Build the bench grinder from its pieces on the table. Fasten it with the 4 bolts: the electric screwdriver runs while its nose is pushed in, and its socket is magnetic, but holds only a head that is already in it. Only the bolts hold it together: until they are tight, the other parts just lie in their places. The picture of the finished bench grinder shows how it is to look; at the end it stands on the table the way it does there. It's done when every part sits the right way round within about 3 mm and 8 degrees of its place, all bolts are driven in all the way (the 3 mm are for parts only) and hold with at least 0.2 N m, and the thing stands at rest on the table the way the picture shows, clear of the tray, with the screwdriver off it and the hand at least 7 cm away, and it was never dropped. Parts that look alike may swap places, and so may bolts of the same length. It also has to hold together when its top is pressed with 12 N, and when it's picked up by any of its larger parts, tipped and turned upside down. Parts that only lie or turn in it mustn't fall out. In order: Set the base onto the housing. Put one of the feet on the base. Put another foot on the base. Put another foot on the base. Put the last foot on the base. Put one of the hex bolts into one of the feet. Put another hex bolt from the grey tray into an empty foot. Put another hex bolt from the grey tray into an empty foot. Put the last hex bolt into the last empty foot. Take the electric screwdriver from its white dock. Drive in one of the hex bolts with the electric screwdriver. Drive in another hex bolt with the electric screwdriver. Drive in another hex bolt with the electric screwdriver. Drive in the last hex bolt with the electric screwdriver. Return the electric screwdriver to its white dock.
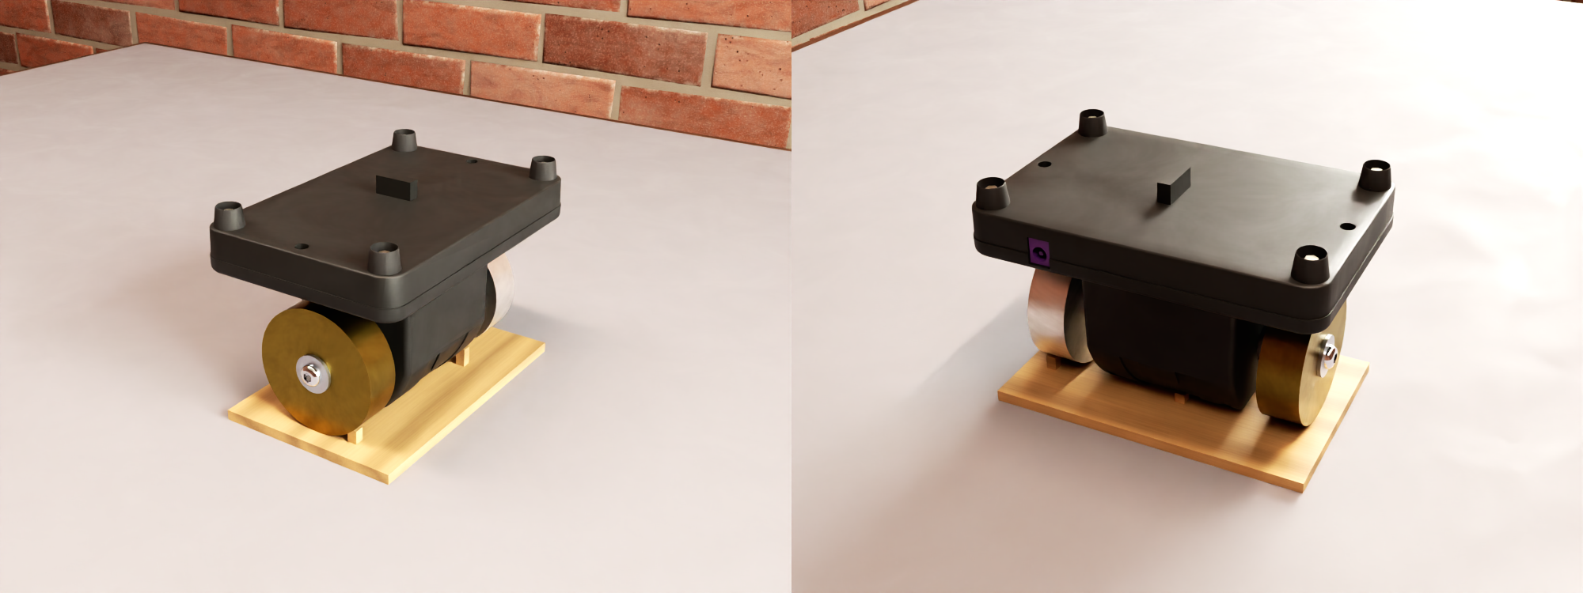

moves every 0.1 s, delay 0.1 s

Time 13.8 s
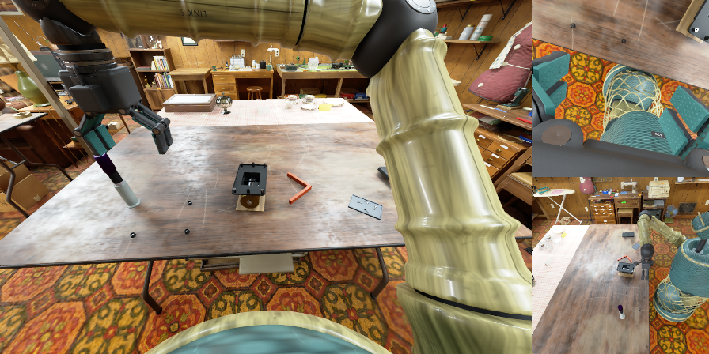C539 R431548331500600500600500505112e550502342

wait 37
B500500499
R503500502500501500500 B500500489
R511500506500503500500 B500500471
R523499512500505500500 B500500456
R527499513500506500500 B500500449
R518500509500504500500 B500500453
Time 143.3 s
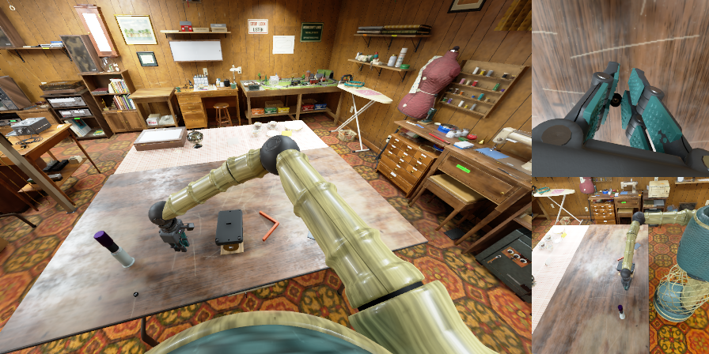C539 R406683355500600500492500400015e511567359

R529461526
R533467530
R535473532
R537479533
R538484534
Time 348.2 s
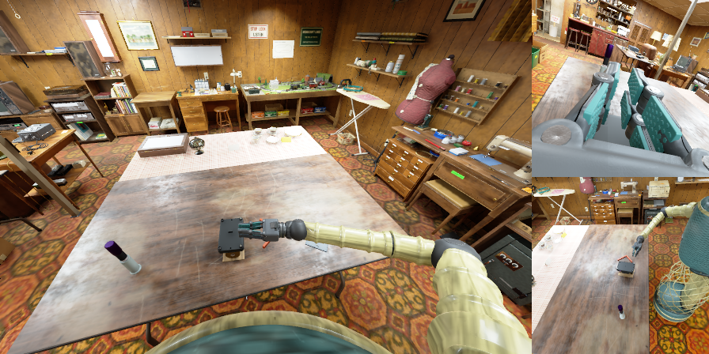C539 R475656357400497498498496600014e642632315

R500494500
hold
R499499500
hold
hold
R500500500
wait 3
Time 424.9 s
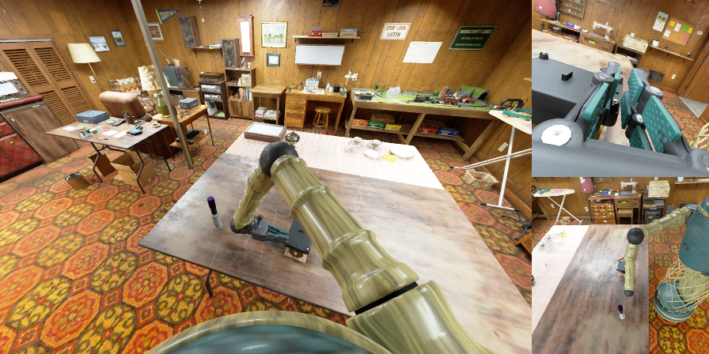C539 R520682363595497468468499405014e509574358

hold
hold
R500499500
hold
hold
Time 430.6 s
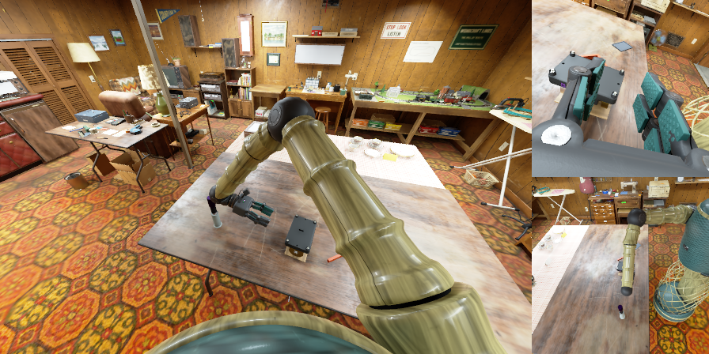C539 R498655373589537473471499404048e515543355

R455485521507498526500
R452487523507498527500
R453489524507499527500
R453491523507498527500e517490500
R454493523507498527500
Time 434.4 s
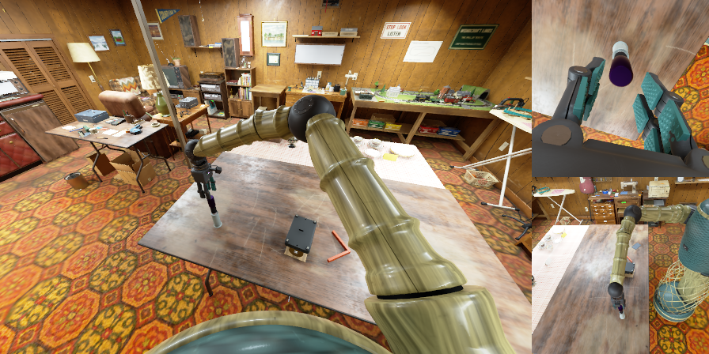C539 R429650406500600500481500402048e528543359

R501512499
R501519499
R501522499
R501522499
R500520500
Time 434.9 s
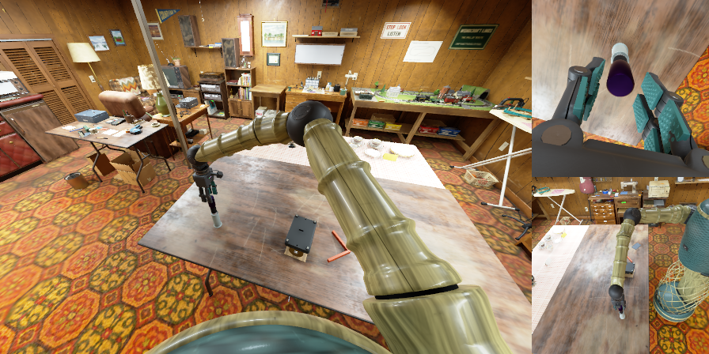C539 R430659405500600499481500402048e527549360

R500517500
R500514499
R500510499
R500506500501500501460
R500502500501500501460
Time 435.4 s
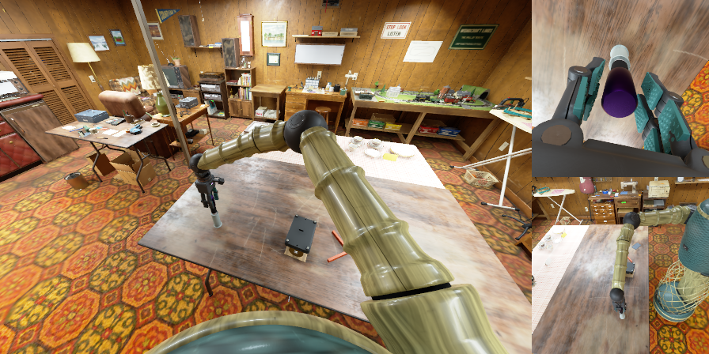C539 R429667405500600499481499402048e526553361

R500500500500500500460
R500500500500500500467
hold
hold
hold
hold
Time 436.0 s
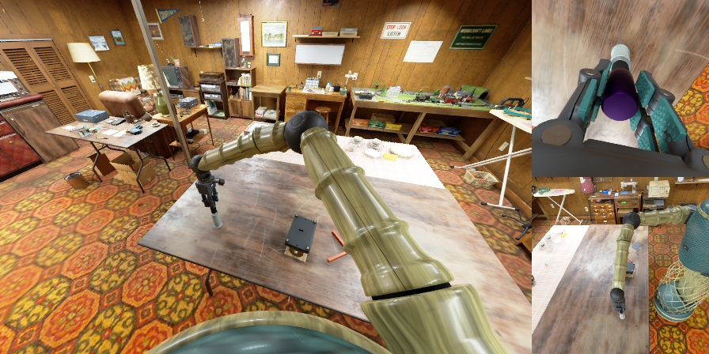C539 R429667405499600500481500402033e526553361

hold
Re513521507
hold
hold
hold
hold
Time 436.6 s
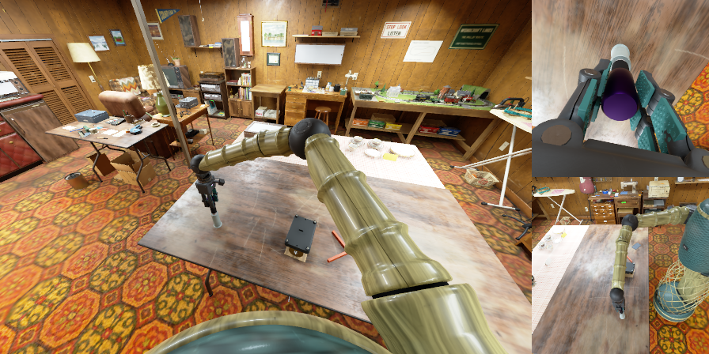C539 R429668405499600500481500402033e530559363

hold
hold
hold
hold
hold
hold
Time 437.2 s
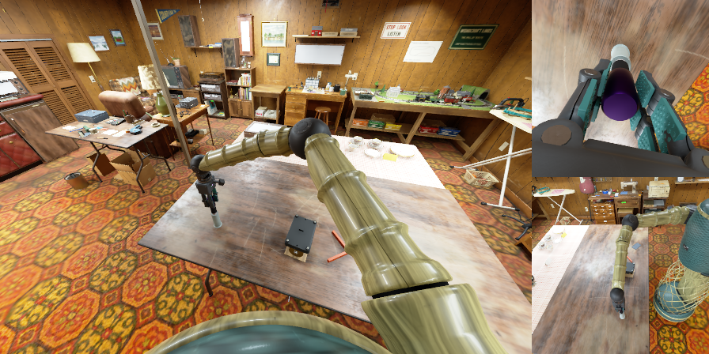C539 R429668405499600500481500402033e530558363

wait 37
R500496500
R500491500
R501480500
R501467499
R500455499
R498449498
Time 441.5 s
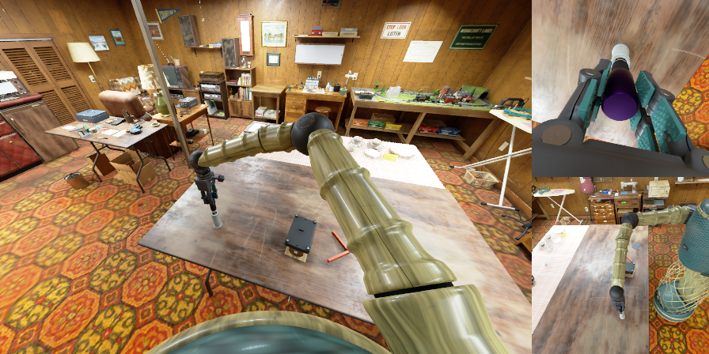C539 R430657405499600500481500402033e532551362

R503449497
R512453495
R524463489
R537477482
R545488479499500499500e543476494
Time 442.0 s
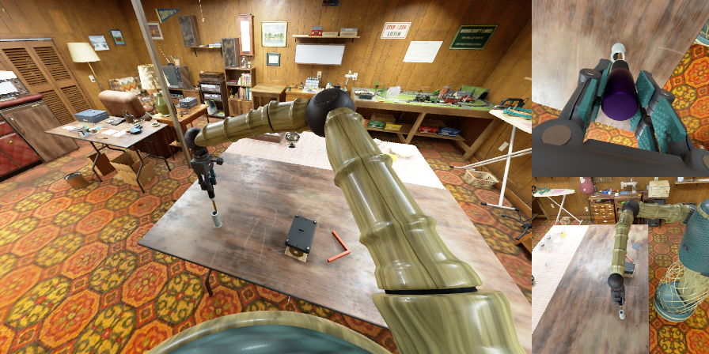C539 R437634401499600501481501402033e546535359

R548493479
R548495479
R548496479
R548497480
R547498480
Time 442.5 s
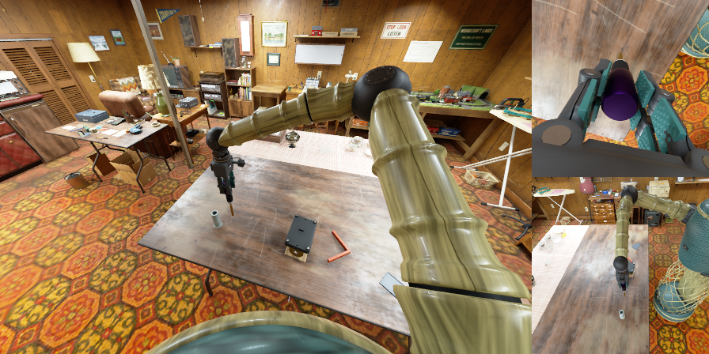C539 R462631390500600501481501402033e570526354

R547499479
R547499479
R549500478
R549500478
R549501478
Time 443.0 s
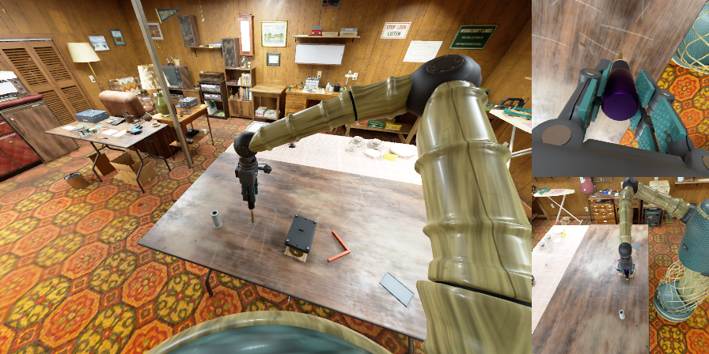C539 R486630380500600500481500402033e591522348

R549501478
R549501478
R549501478
R546503479
R540503482
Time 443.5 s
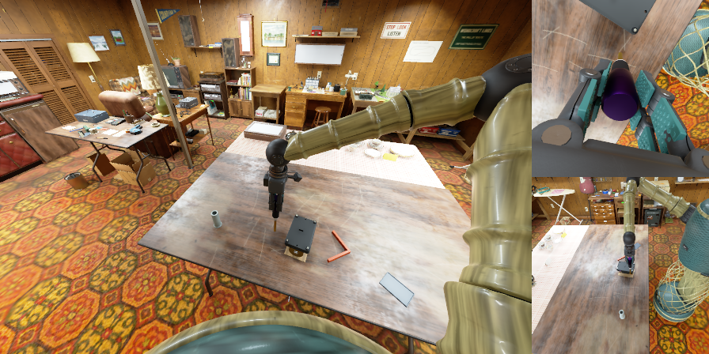C539 R512631368500600500481500402033e616521335

R529503486
R517503491
R508503495
hold
R500499499
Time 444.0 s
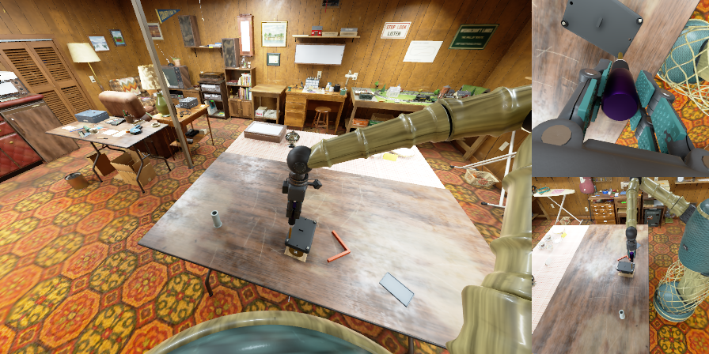C539 R526633362500600500481500402033e629523327

hold
hold
hold
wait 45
R499499500
R498501500
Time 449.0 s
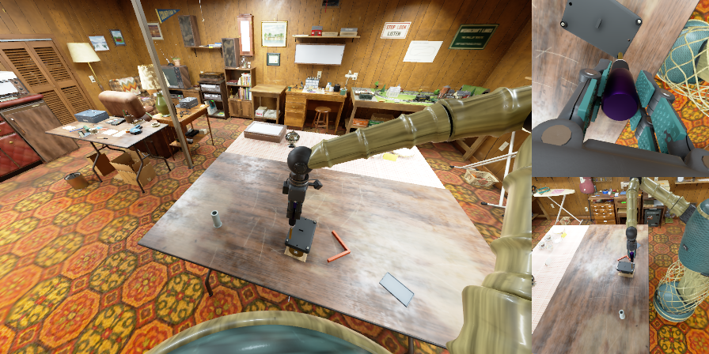C539 R526633362500600500481500402033e628523327

R496503500500500501500
R496505500
R497505500
R498503500
R499501500
